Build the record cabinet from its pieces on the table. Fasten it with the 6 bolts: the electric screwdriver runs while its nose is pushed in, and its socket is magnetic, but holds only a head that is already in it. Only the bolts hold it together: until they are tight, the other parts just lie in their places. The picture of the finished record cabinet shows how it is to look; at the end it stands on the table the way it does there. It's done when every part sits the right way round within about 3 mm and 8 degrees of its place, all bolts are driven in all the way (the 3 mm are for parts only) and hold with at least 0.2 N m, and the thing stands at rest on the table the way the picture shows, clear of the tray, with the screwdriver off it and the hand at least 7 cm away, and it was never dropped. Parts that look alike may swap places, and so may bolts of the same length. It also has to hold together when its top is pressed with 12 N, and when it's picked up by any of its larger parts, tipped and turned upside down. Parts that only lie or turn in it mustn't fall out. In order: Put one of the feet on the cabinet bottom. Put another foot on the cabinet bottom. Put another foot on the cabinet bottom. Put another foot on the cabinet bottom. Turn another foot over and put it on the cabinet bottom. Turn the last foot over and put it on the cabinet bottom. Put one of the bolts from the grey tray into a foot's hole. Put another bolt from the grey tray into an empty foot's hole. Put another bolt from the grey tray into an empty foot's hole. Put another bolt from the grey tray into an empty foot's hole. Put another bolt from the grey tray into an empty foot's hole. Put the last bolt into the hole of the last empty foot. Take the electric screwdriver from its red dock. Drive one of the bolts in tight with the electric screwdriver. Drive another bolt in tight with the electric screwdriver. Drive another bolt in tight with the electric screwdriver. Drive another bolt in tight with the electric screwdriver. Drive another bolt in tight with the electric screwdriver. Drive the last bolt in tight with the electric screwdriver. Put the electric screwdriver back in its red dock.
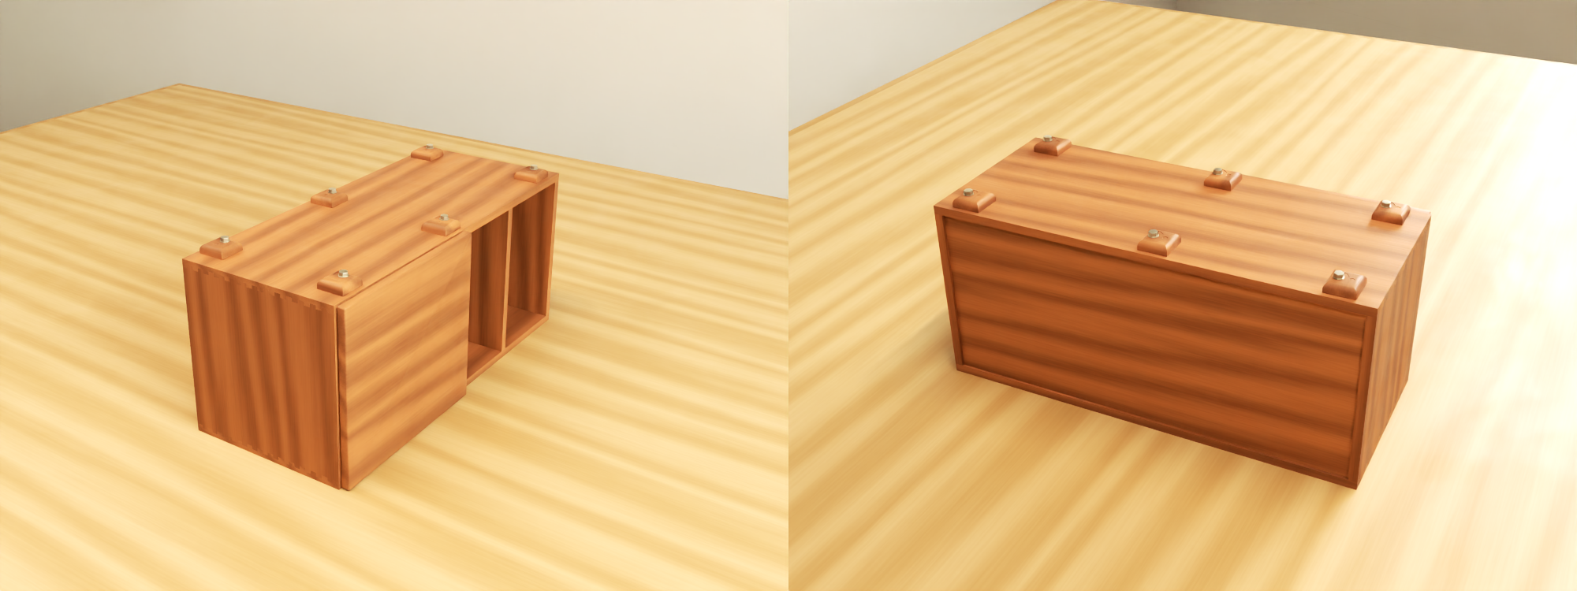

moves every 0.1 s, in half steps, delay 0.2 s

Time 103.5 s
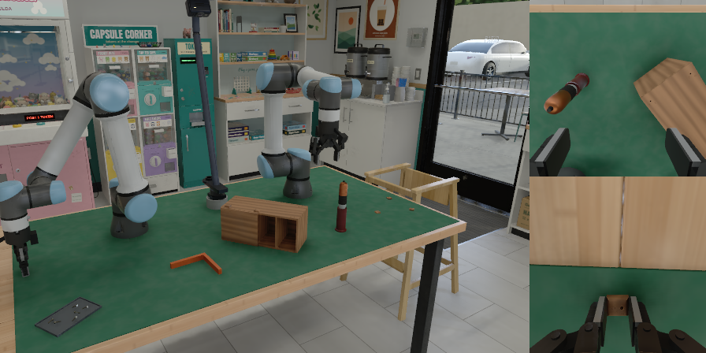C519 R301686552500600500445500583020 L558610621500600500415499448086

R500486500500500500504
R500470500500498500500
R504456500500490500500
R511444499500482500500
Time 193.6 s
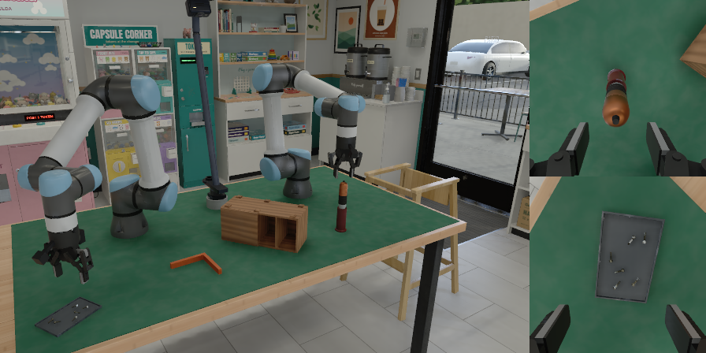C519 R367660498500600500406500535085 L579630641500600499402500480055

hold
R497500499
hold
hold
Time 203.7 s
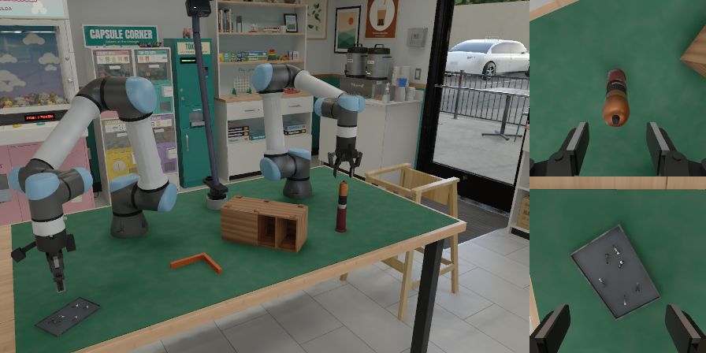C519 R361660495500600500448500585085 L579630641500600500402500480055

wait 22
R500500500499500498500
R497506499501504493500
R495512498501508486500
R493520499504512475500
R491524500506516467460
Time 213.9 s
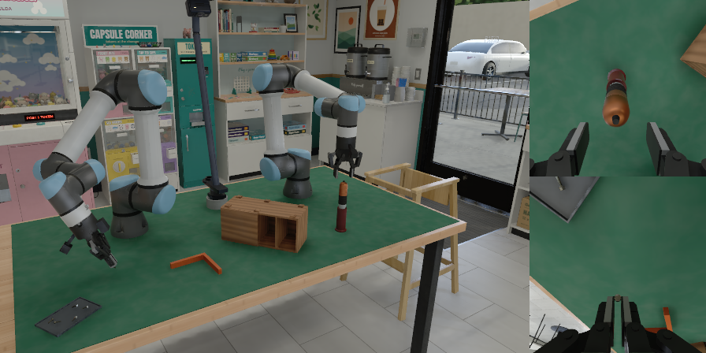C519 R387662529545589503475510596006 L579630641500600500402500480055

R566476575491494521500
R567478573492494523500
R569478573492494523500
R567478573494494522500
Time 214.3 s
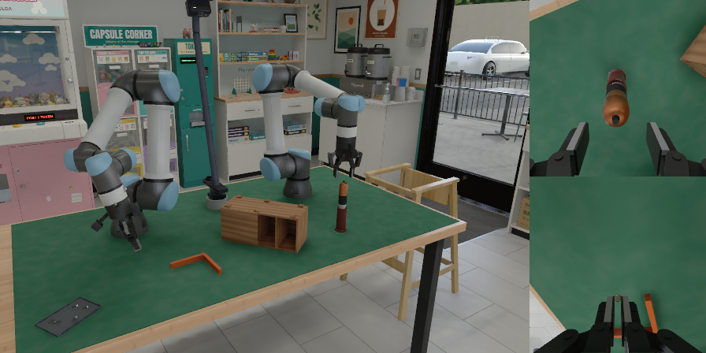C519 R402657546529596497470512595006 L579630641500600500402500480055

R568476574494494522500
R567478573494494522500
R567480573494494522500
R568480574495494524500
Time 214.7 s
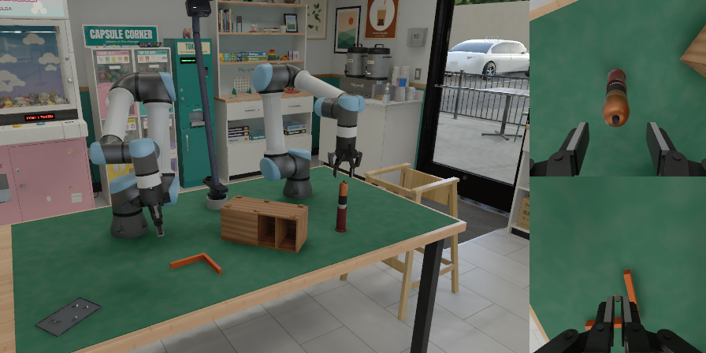C519 R417652562512599492464512592006 L579630641500600500402500480055

R568482574495494524500
R569482576495494524500
R569484576497496523500
R569484576497496523500
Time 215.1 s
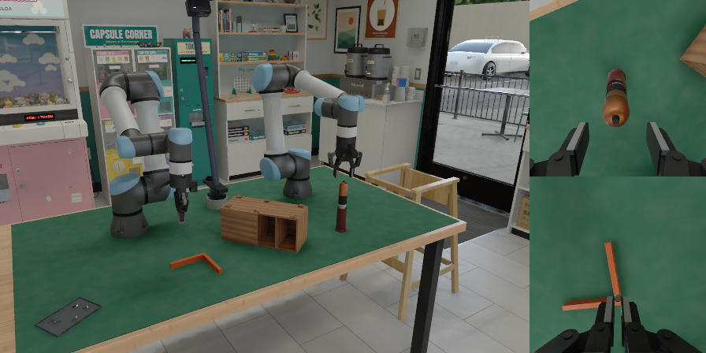C519 R431647578495599487458510590006 L579630641500600500402500480055

R568486574497494523500
R569488576497494523500
R569490576497494523500
R568490574498496524500
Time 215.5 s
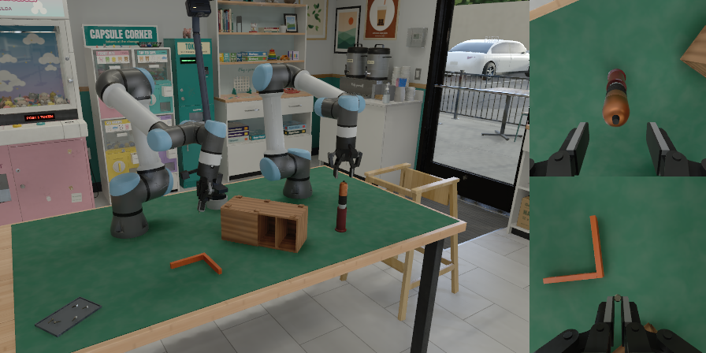C519 R446644594479596482453506588006 L579630641500600500402500480055

R563492570499496523500
R557498564500496521500
R549504555499498519500
R538514543499498514500
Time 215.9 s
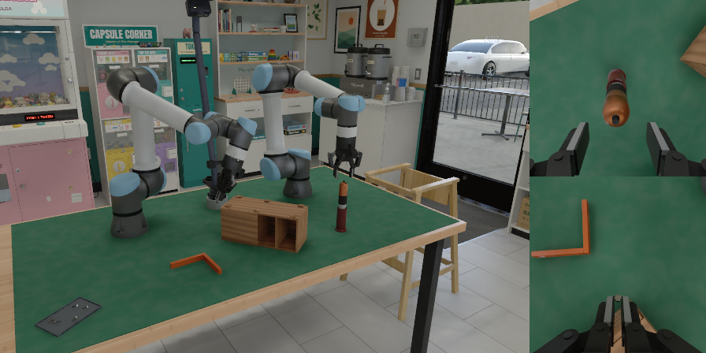C519 R460641610463590478449501586006 L579630641500600500402500480055

R526520526500498509500
R510522510503500505500
R503518501
R499510498
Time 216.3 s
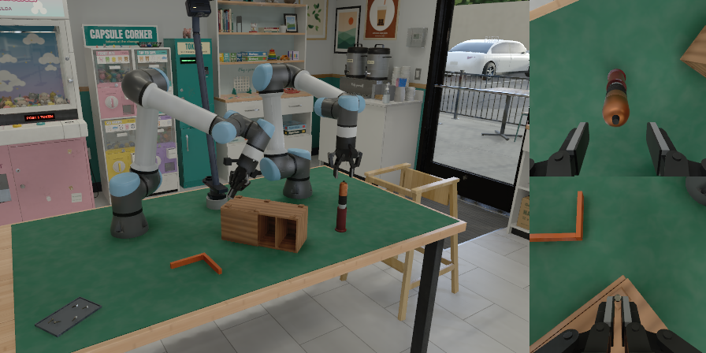C519 R469643620454585475447497585006 L579630641500600500402500480055

hold
hold
hold
hold
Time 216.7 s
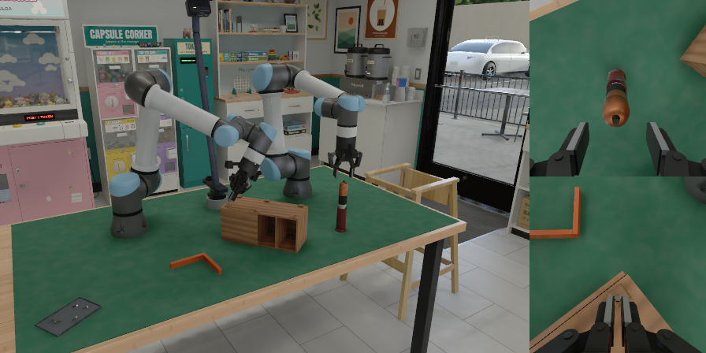C519 R469646620453585476448495585006 L579630641500600500402500480055

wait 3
R500502500
R500506500
R500508500
R500508500
R500506500
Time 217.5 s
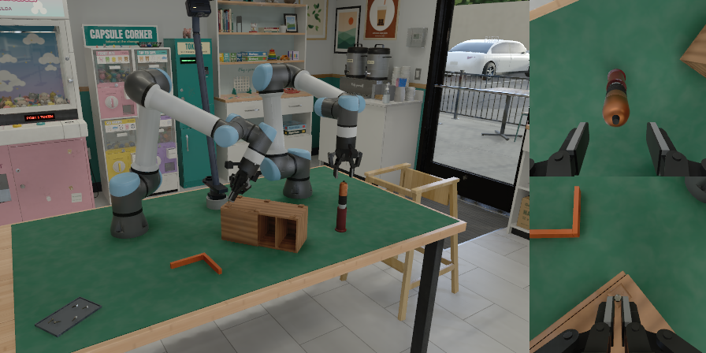C519 R469646620453585476448495585006 L579630641500600500402500480055

R500504500
R500502500
R500502500
R500502500
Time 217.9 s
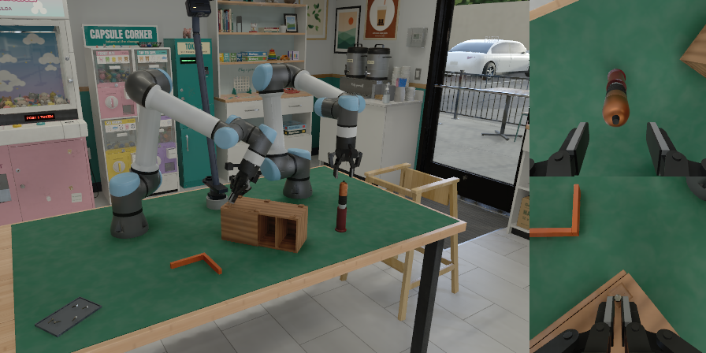C519 R469648620453585476448495585006 L579630641500600500402500480055

hold
R500502500
hold
R500504500
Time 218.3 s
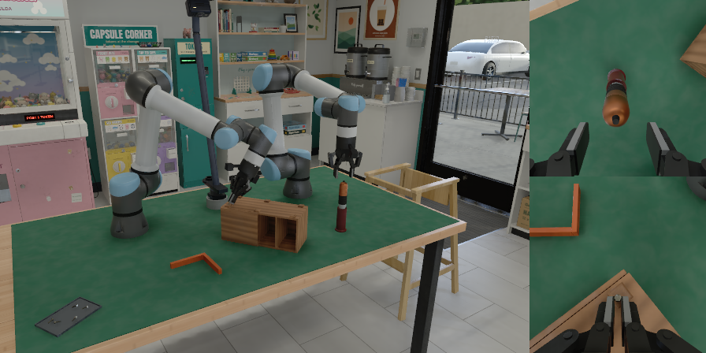C519 R469648620453585476448495585006 L579630641500600500402500480055

R500504500
R500500500
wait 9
R498498501
hold
R500498500
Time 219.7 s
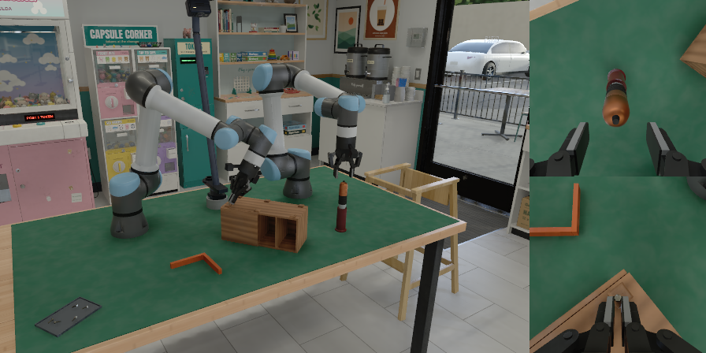C519 R469648620453585476448495585006 L579630641500600500402500480055

hold
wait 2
R500502500
hold
R500502500
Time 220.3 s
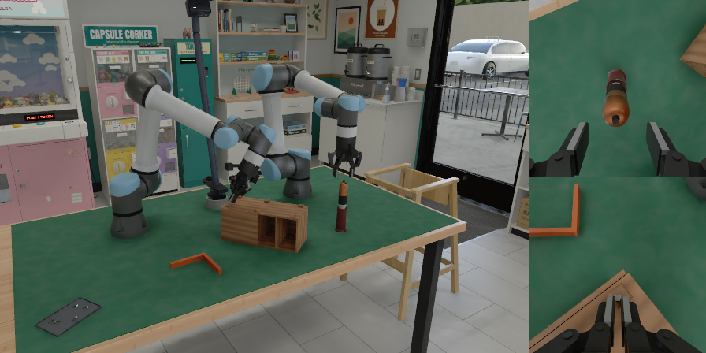C519 R469648620453585476448495585006 L579630641500600500402500480055

R500502500
R500504500
R500504500
R500504500
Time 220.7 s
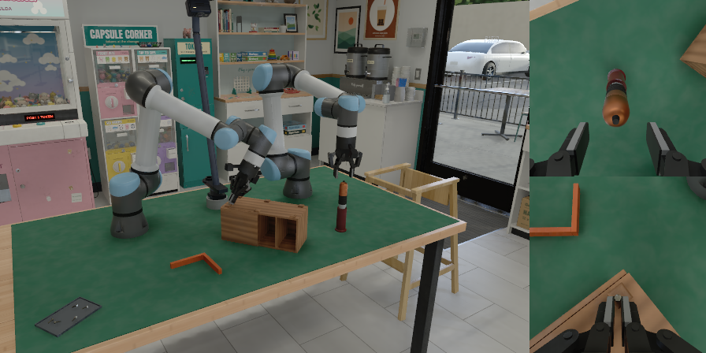C519 R469648620453585476448495585006 L579630641500600500402500480055

R500504500
R500504500
hold
hold
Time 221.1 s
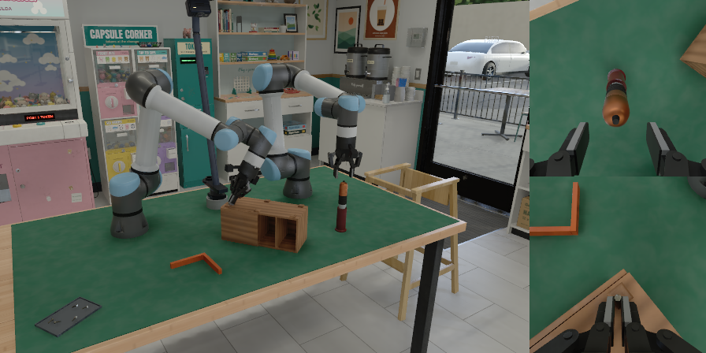C519 R469649620453585476448495585006 L579630641500600500402500480055

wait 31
R500500500500500500508
hold
hold
hold
hold
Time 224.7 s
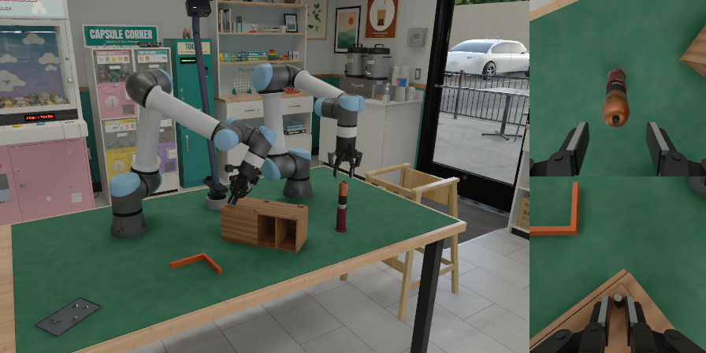C519 R469650620453585476448495585014 L579630641500600500402500480055

R500490500
R499476498
R488468486507490501500
R472466470515478503500
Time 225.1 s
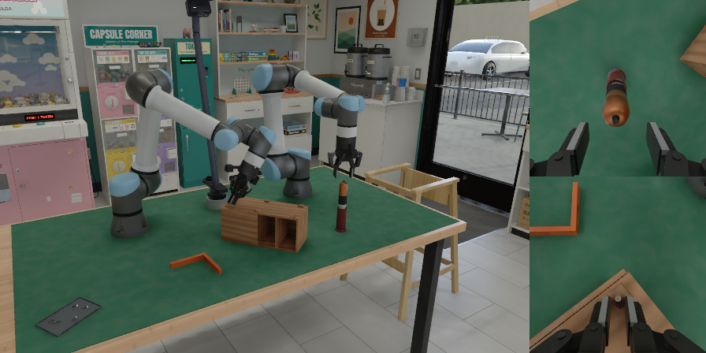C519 R469649620453585476448495585014 L579630641500600500402500480055

R453480449521464504500
R439496433525454504500
R432508428528450505500
R430510425528448505500
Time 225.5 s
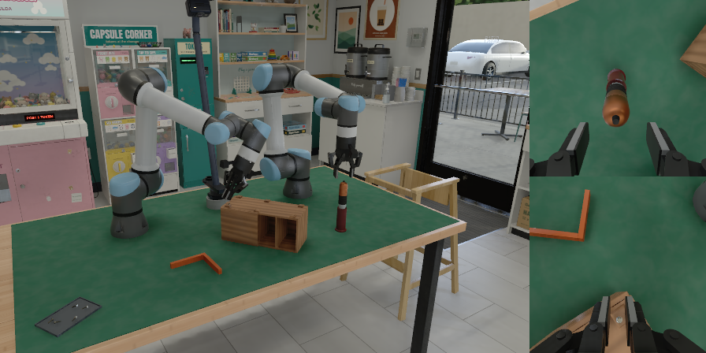C519 R463643614456587478435487575014 L579630641500600499402500480055

R429512423525446504500
R428514421524446505522
R431516422523446508500
R431516424521446509500
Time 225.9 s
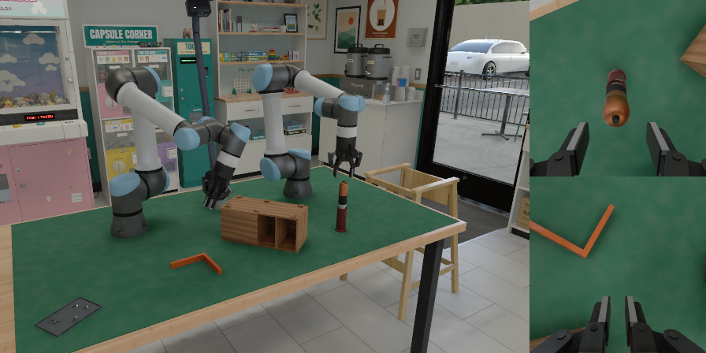C519 R448645598461590480413472541014 L579630641500600499402499480055

R431518424521446509500
R429520423519444510500
R429520423518444511500
R430520425519446512500
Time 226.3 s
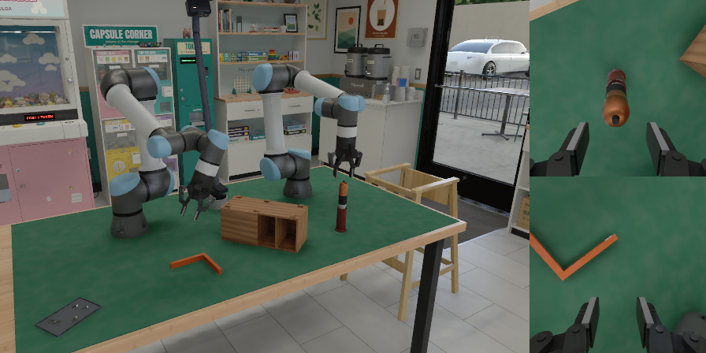C519 R433649581464591482407463498036 L579630641500600499402499480055

R429522423520446514500
R429524423518446515500
R428526421517444518500
R428524421515444519500
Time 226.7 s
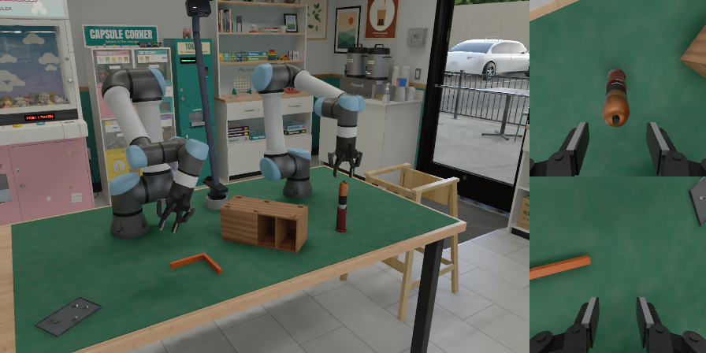C519 R418653565464591481420459456036 L579630641500600499402500480055

R429526423516446521500
R429526423516446523500
R428528421518446527500
R428528421517448530500
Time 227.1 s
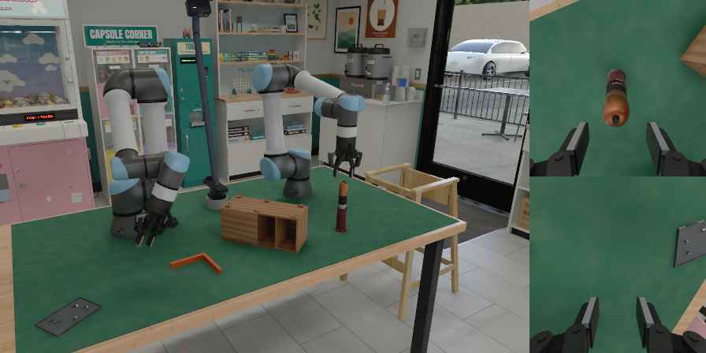C519 R402658548460589479450460423036 L579630641500600499402500480055

R429530423516450532500
R430530425516450532500
R431532424517452534500
R431534424517454538500
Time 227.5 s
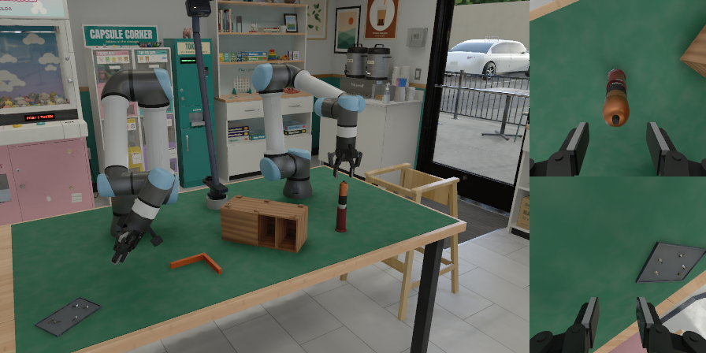C519 R386664532452584474492466406036 L579630641500600499402500480055

R438534432517458538500
R448534440515462538500
R458534450512470533500
R469534465509478527500
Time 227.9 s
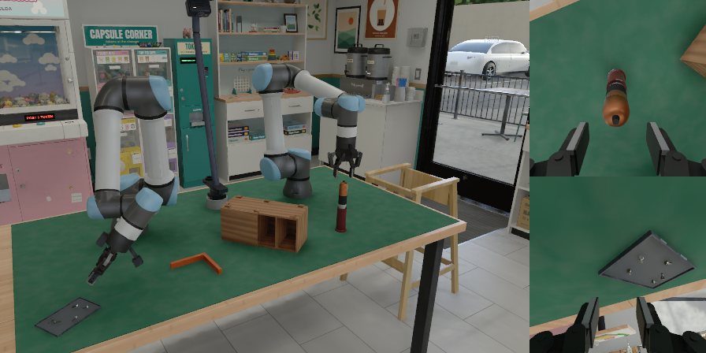C519 R372671516441574468531484406036 L579630641500600499402500480055

R481530479505486518500
R495526491500494509500
R501516497
R502506499
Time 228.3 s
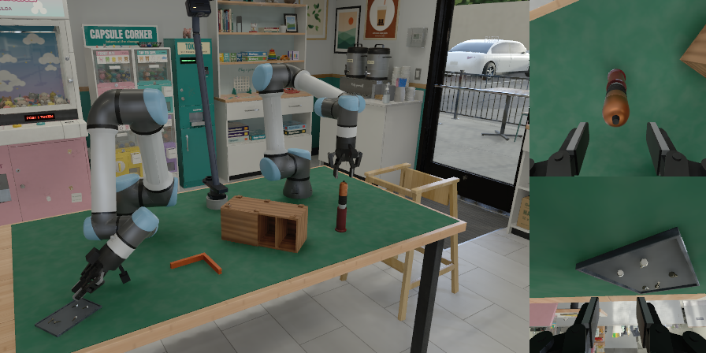C519 R365678508434565463548499412036 L579630641500600499402500480055

hold
hold
hold
hold
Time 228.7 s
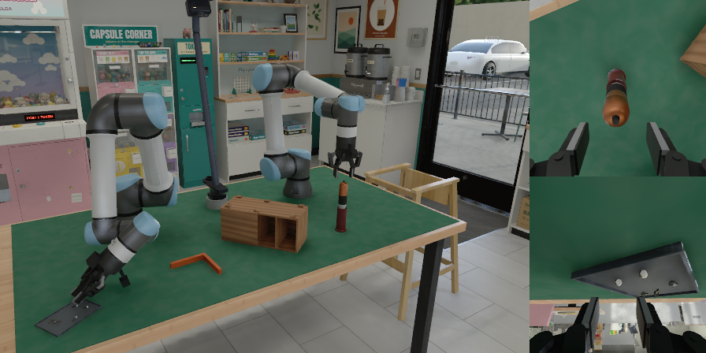C519 R365680508433564462549499413036 L579630641500600500402500480055

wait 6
R500502500501500502477
R499504498
R497508499
R497510499
R497510499
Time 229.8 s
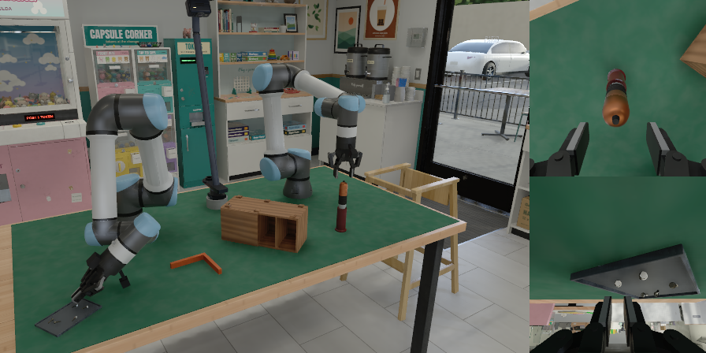C519 R365680508433564463548500413013 L579630641500600500402500480055

R499506498
R500506500
hold
R500504500
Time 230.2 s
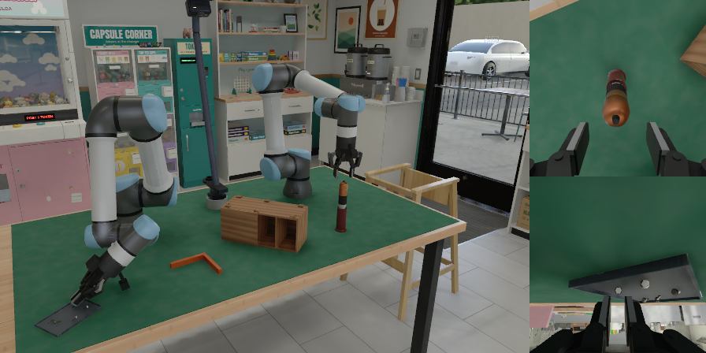C519 R364682508433564463548500413013 L579630641500600499402500480055

R500504500
R500506500
R500506500
R500506500
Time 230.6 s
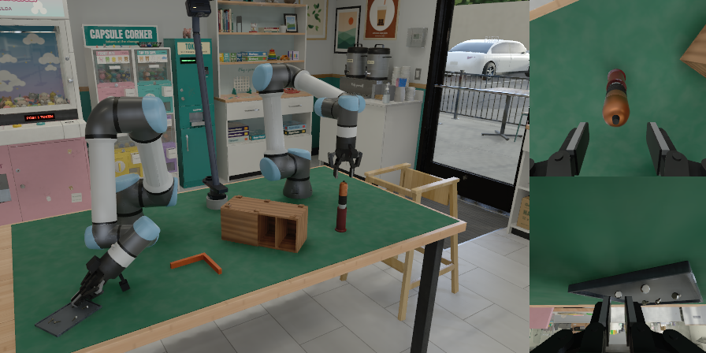C519 R364683508433564463549500413013 L579630641500600500402500480055

R499504498
R499506498
R500500500
hold
hold
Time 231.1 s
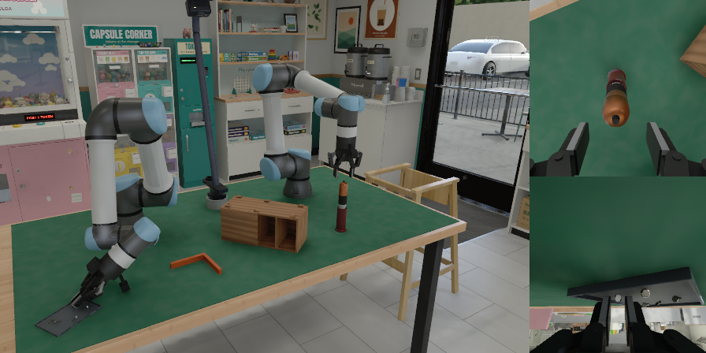C519 R364684508432564463548500412013 L579630641500600499402500480055

hold
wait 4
R500500500500500500495
hold
hold
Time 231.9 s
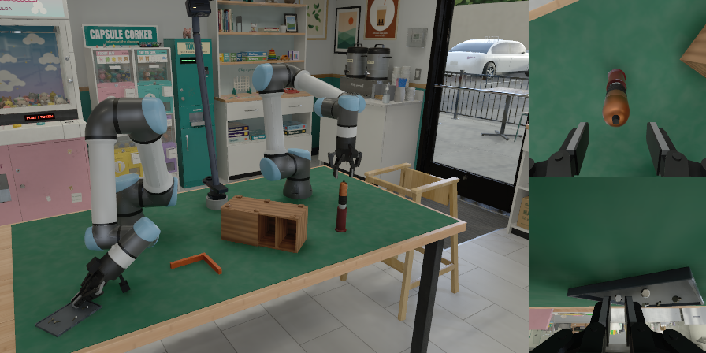C519 R364684508433564463549500413013 L579630641500600500402500480055

hold
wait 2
R499500498500500500497
hold
hold
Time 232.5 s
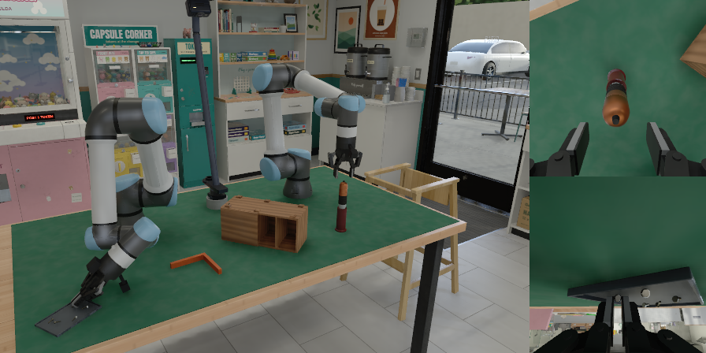C519 R364684508433564463549500413007 L579630641500600500402500480055

hold
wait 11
R500496500
R500484500
R501468502499500498500
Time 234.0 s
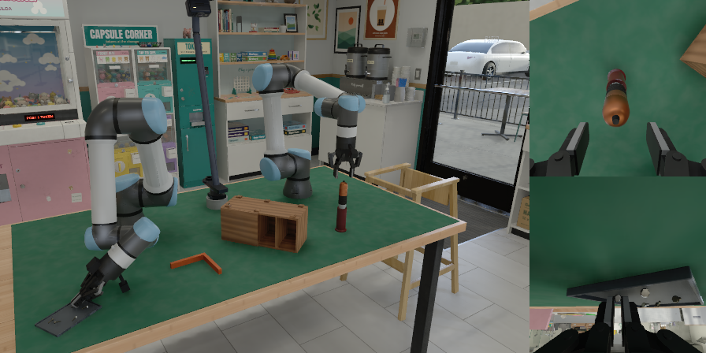C519 R364684508433564463549500413006 L579630641500600500402500480055

R501454506497506490500
R503444510493512483500
R508434523489516476500
R514434536490520474500
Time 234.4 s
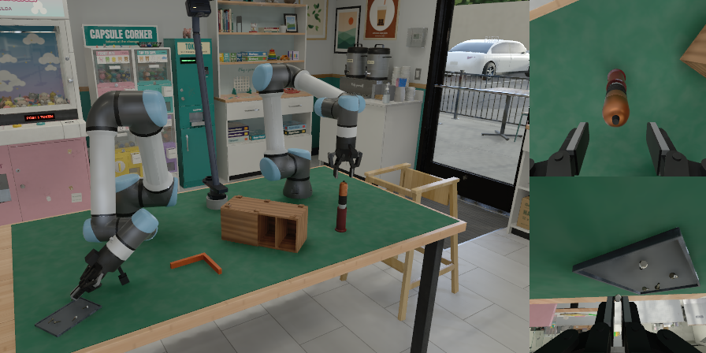C519 R364676508434566463546496411006 L579630641500600500402500480055

R519434546489524472500
R521440553489526472500
R524446558490526474500
R526452561490526474500
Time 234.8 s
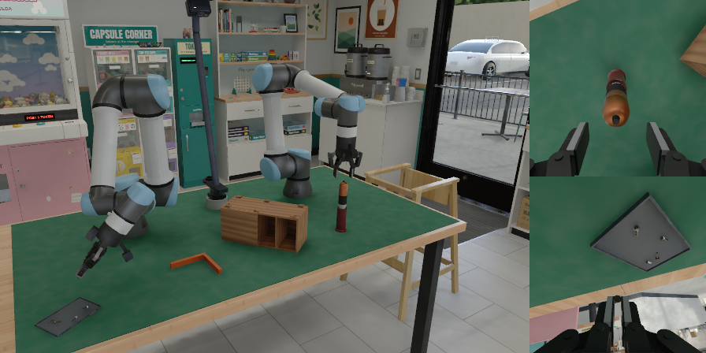C519 R368662516442574466530480407006 L579630641500600500402500480055

R530456566490528474500
R534462568491528475500
R536464572490528478500
R537470573491530480500
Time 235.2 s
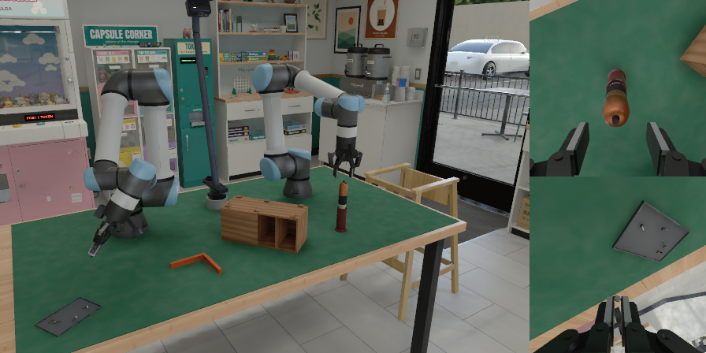C519 R373652530451581469506468406006 L579630641500600500402500480055

R541472576490532478500
R543480577491532480500
R545484576491532480500
R547488575492532482500
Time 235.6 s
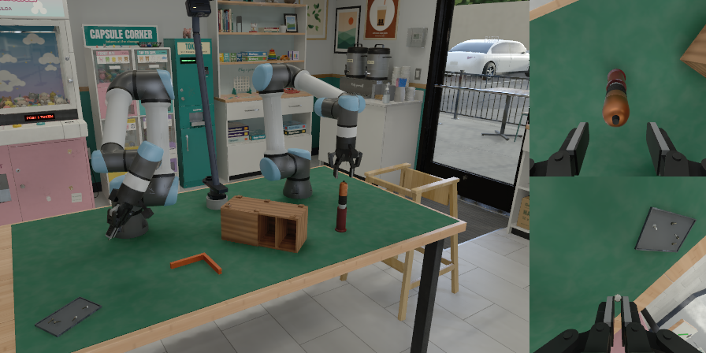C519 R382646546457586472480460411006 L579630641500600500402500480055

R549490574492532482500
R549492574490532483500
R551494574491534484500
R554496575491534484500
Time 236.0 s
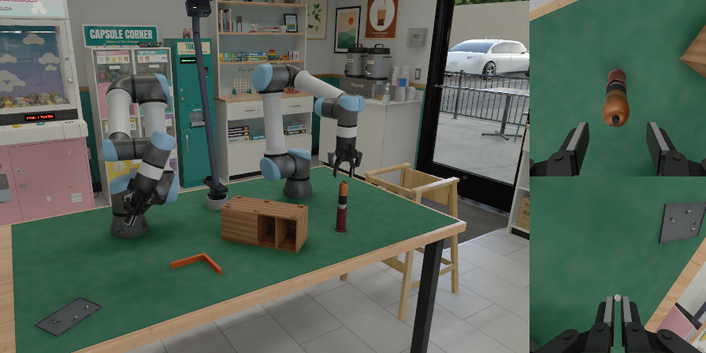C519 R392643562463589474454458422006 L579630641500600500402500480055

R557498576491534484500
R557500576490534487500
R559500572490534487500
R560500569490534487500
